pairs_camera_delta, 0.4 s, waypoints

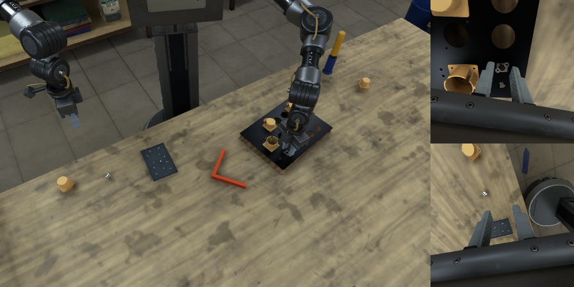R -442 -76 1032, -2 59 81, -39 -75 54, 34. L 276 23 1231, -2 61 79, 51 69 -51, 27. Base. Camera 1047, 3 -60 -80

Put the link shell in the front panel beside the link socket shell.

R: position x=+37 y=+127 z=+75 rotation rx=+3.2 ry=-9.7 rz=-20.0 grip=+1 | L: position x=+8 y=-89 z=-67 rotation rx=+0.2 ry=+1.8 rz=+2.2 | base forward=+0 left=+0 turn_left=+0.0
